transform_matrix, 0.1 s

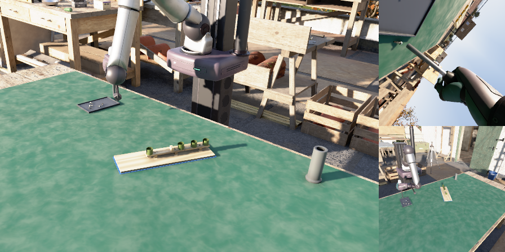R 288 -219 144, -97 -25 -4, 25 -97 -7, 0, tips 35 65 102, 20 38 69, 5 36 68, -9 32 64, -21 30 62. Base. Camera 1290 919 604, -71 -54 -44, -62 78 5
matrix: 0.018 0.250 -0.968 0.288 0.080 -0.966 -0.248 -0.219 -0.997 -0.073 -0.037 0.144; gripper: 0.000; thumb: 0.035 0.065 0.102; index: 0.020 0.038 0.069; middle: 0.005 0.036 0.068; ring: -0.009 0.032 0.064; little: -0.021 0.030 0.062
base: 0.000 0.000 0.000

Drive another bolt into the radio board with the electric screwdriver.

matrix: 0.007 0.461 -0.887 0.293 0.084 -0.884 -0.459 -0.230 -0.996 -0.072 -0.045 0.144; thumb: 0.034 0.069 0.100; index: 0.021 0.046 0.055; middle: 0.005 0.045 0.056; ring: -0.011 0.042 0.054; little: -0.022 0.039 0.049
